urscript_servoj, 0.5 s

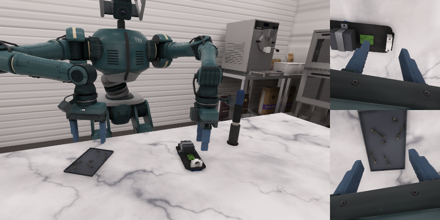R joints 82 48 -92 106 -98 84 85, 445 -202 86, 0 0 -100, -45 -89 0, 79. L joints 96 11 -120 50 -66 72 102, 609 127 94, 0 -1 -100, 93 -36 1, 52. Torso joints 347. Base. Camera 1051 -213 373, -86 40 -31, 41 91 4
servoj([1.4226, 0.8367, -1.5989, 1.8449, -1.7074, 1.4657, 1.4907]) # right
rq_move(71) # right
servoj([1.6797, 0.1941, -2.0996, 0.8709, -1.1435, 1.2562, 1.7866]) # left
rq_move(134) # left
set_torso([0.347])
set_base([0.000, 0.000, 0.0000])

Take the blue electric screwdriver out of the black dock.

servoj([1.4452, 0.8332, -1.6034, 1.8423, -1.6874, 1.4711, 0.8270]) # right
rq_move(222) # right
servoj([1.8353, 0.4745, -2.0598, 1.1836, -1.2086, 1.3326, 1.2306]) # left
rq_move(125) # left
